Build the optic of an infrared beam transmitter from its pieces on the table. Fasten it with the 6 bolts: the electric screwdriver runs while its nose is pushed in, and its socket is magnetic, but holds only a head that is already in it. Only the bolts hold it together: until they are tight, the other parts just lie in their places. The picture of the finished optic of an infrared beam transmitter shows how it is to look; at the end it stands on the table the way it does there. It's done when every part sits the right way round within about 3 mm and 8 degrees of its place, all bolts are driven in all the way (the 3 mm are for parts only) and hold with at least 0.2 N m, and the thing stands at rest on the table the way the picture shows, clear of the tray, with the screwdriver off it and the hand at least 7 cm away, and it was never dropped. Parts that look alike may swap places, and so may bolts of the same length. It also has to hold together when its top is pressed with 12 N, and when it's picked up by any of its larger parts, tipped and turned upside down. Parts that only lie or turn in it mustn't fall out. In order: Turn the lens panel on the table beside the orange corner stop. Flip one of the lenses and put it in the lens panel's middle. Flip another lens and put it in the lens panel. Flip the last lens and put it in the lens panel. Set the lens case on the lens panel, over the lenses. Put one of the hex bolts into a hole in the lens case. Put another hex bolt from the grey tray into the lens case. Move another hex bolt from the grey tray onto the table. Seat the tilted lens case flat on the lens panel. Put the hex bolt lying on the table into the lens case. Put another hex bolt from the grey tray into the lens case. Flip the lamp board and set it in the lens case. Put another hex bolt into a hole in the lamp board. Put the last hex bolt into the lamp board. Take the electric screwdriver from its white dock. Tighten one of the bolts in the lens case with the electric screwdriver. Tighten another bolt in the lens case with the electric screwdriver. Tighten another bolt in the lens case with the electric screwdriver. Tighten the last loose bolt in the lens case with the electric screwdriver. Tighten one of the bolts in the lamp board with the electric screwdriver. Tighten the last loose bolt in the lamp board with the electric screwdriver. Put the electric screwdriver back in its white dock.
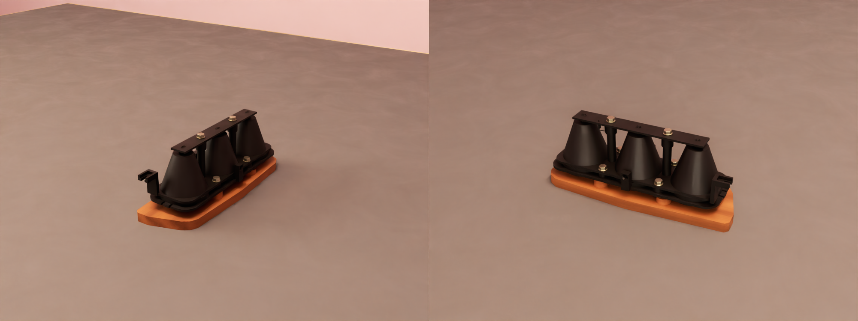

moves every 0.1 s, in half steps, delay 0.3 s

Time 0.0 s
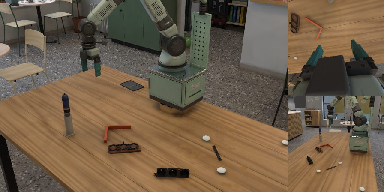C527 R430652617501600500427501569094e493548642

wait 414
R503500496500502500500
R508502489500504500500
R518506474500508500500
R528514457500512500478
R539526439500518500500
R546538426500522500500
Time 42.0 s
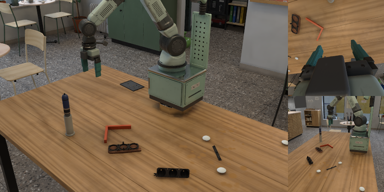C527 R431653615501600500429500570094e493548641

R554550414500526500500
R554554414500528500500
R554560412500528500500
R556562415500526500500
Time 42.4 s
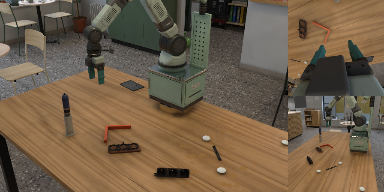C527 R439659602501600500439500579072e494549635

R553564418498526500500
R551566418498526500500
R551570420500524500500
R551570422500524500500
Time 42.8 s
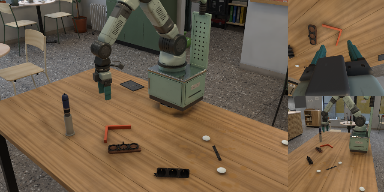C527 R449670586500600501454500589072e494554622

R551574424498524500500
R546578428498522500500
R541582435500520500500
R536584442500518500500
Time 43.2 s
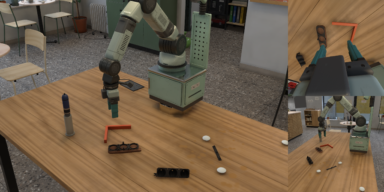C527 R461686568501600501473500596072e496563607

R528576455498514502500
R520564468498510502500
R513544482
R507528491500502500500
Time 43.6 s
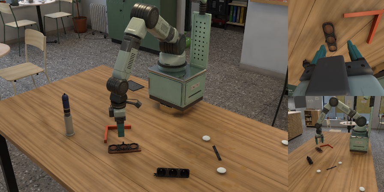C527 R469703555501600501487499599072e498576593

R503514496
hold
R500502500
hold
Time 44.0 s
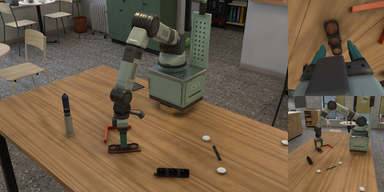C527 R472711551500600500490500600072e499584586

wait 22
R500502500
R500508500
R500516498
R499524496
R499530496
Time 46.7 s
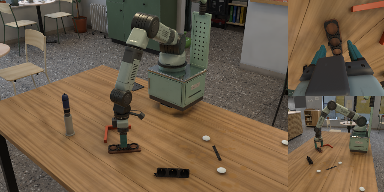C527 R472712551500600500490500600072e499585586

R499534496
R498530498500498500500
R498522500
R500512500
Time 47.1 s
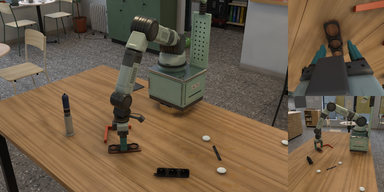C527 R472716551500600500490500600072e498588585

R500508500
hold
hold
R500500500500500500478
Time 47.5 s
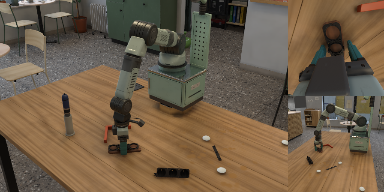C527 R471721550500600500489500599072e497592583

hold
hold
hold
hold
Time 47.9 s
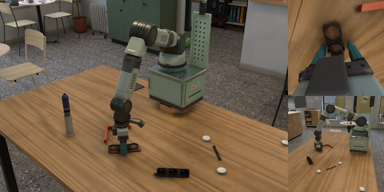C527 R471722550500600500489500599072e497593583

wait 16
R500496500500498500500
R500492500500492500500
R500490500500480500500
R500492502500468500500
R502494502500454500500
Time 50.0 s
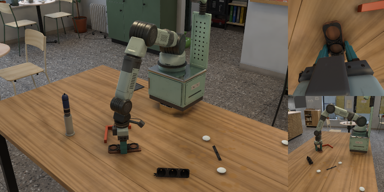C527 R471722550500600500489500599054e497593583

R502496502500448500500
R502502502500452500500
R502506502500462500500
R502508502500476500500
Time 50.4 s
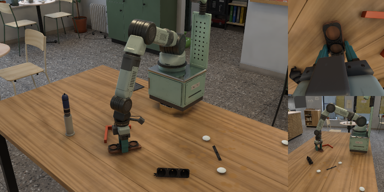C527 R471720551500600500467500594054e495591585

R500508502500488500500
hold
R500502500
hold
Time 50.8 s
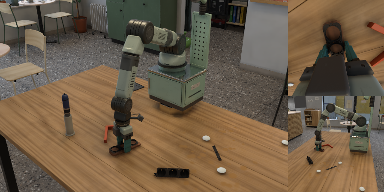C527 R472721551500600500443500582054e493591586

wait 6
R500502500500500500514
R500502500500500500512
R500500500
hold
hold
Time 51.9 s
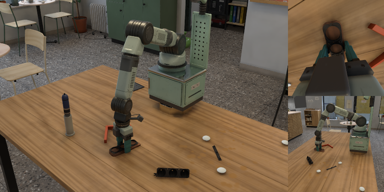C527 R472722551500600500441500581054e493592586

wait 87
R500498500
R500490500
R500480500500498500500
R502466498
R511456493502494502500
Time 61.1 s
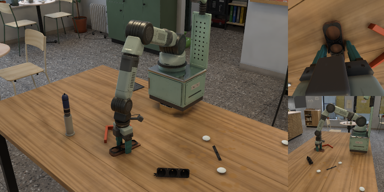C527 R472722551500600500441500581066e493592586

R526450485503488504500
R543452478505476509500
R565458468509466511500
R583466465512456516480
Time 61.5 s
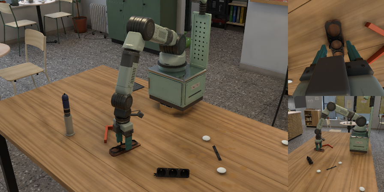C527 R473715551499600501440499580066e495587587

R596474464516448518500
R605480468518442519500
R609488472522442519500
R609490482524442517500
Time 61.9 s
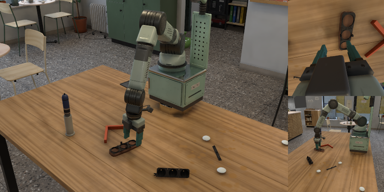C527 R482707546493600504427492567066e510581584

R614492491528438518500
R613492501532438516500
R612496511536438515500
R610500521538440515500
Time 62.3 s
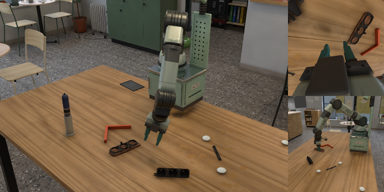C527 R507703539475596512407472525046e533581579

R609502531541442514500
R606504540543446512500
R600508550545448510500
R595512557545452510500
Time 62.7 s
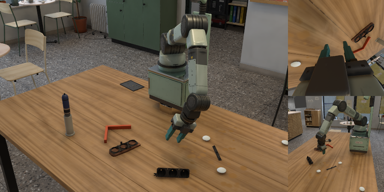C527 R530702541457588520411462475046e553585579

R590514565545454508500
R584518568546458506500
R578524567542464506500
R563528559536472505500
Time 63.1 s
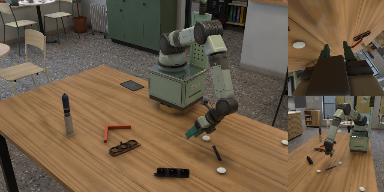C527 R549703550443578526429469437046e568593580

R548528549528478504500
R533526537520486503500
R519520521512492502500
R509512509
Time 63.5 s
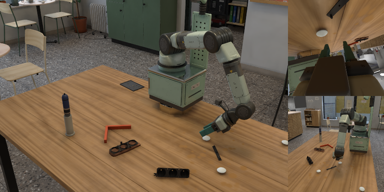C527 R567708564431565530453491412046e579602582

hold
R500502500500500500500
hold
hold
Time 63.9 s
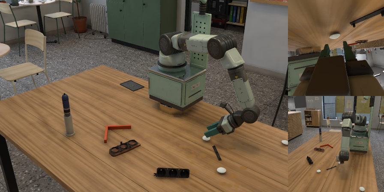C527 R572712569427561532460500408046e583608583

hold
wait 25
R500504500
R498508500
R496514499
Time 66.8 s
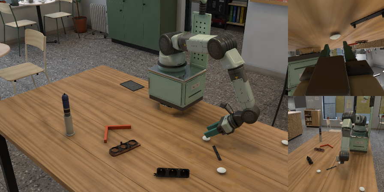C527 R572712570427561532460500408046e583608583

R496518499
R496520499
R496520501
R496518501
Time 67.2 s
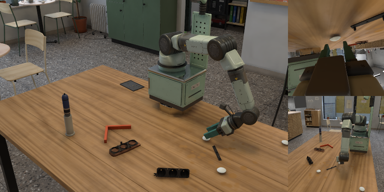C527 R571714570427561532460500408046e583609582

R496514499
R498510500
R500506500
hold
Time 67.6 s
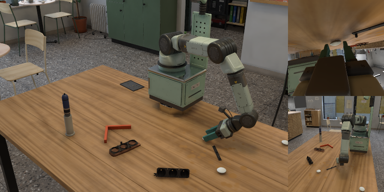C527 R571718570427561532460500408046e583613582

hold
R500500500500500500497
R500500500500500500496
R500500500500500500508
R500500500500500500497
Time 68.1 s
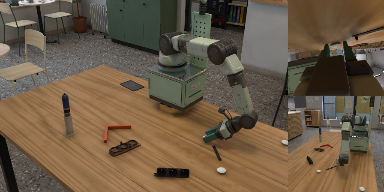C527 R570719570427561532460500408046e583614582

hold
R500500500500500500497
hold
R500500500500500500497
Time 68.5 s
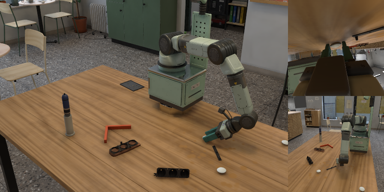C527 R570719570427561532460500408039e583614582

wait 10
R500498500500500498500
R500496500497500492500
R500494500494500485500
R500492500488500472500
R500490500483500459500
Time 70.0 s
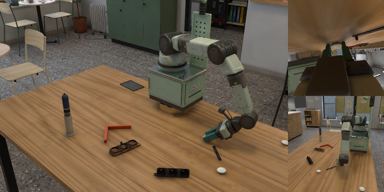C527 R570719570427561532460500408036e583614582

R498490500477500446500
R498492500474500438500
R500496500473500434500
R502498500473500434500
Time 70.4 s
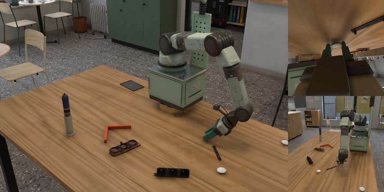C527 R570718570437573527460500408036e578602581

R502500500471500433500
R502500498471500431500
R504502499473500432500
R504504499473500434500
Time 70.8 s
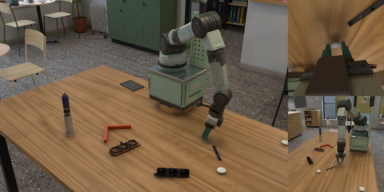C527 R570717570475596511461500408036e562583583

R502506498474500438500
R500508498477500446500
R500506498483500461500
R500504498489500474500
